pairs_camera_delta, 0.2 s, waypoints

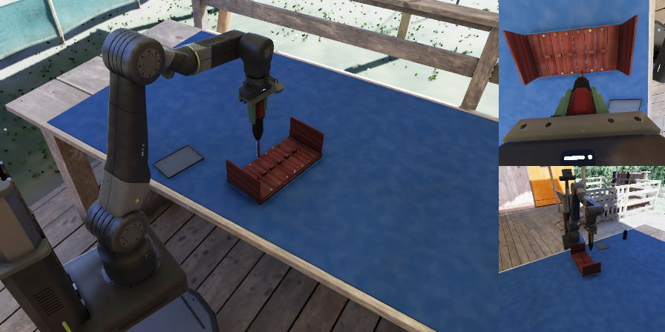R 25 -153 1284, 2 73 68, -71 49 -51, 34. Base. Camera 958, -2 -73 -68

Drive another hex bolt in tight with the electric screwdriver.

position x=-1 y=+2 z=+1 grip=-34 | base forward=+0 left=+0 turn_left=+0.0
